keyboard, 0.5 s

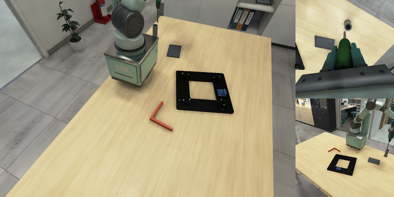R 67 432 1184, 1 100 0, -18 0 98, 33. Camera 743, -1 79 61, 100 1 0

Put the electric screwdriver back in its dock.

> a11 f92 w16 q2 x33
